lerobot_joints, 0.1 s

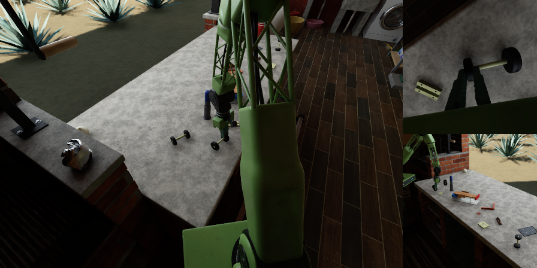R joints 0 38 132 -21 20 162, 615 -25 31, -15 -12 -98, -62 78 0, 15. Torso joints 580. Base. Head -8 48. Camera 18 184 739, 66 -9 -74, -14 -99 0
{"j1.pos": -0.4, "j2.pos": 38.3, "j3.pos": 131.5, "j4.pos": -20.7, "j5.pos": 19.8, "j6.pos": 162.1, "grip.pos": 15, "t1.pos": 580.0, "forward.pos": 0.0, "left.pos": 0.0, "turn_left.pos": 0.0, "pan.pos": -7.9, "tilt.pos": 48.0}

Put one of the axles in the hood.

{"j1.pos": -0.4, "j2.pos": 38.3, "j3.pos": 131.5, "j4.pos": -20.7, "j5.pos": 19.8, "j6.pos": 162.1, "grip.pos": 0, "t1.pos": 580.0, "forward.pos": 0.2, "left.pos": -0.1, "turn_left.pos": 0.0, "pan.pos": -7.8, "tilt.pos": 48.0}
